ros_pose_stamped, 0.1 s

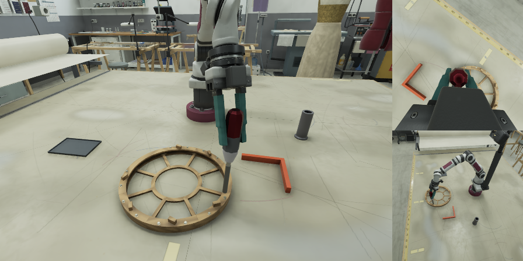R 525 139 202, 35 16 -92, 51 -86 5, 32. Camera 882 136 418, -85 -17 -49, -19 98 -1
pose: {position: {x: 0.5247, y: 0.1393, z: 0.2018}, orientation: {x: -0.944, y: -0.265, z: -0.195, w: 0.028}}
gripper: {position: 0.0318}

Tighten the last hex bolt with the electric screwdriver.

pose: {position: {x: 0.5227, y: 0.1354, z: 0.2028}, orientation: {x: -0.945, y: -0.261, z: -0.189, w: 0.049}}
gripper: {position: 0.0005}
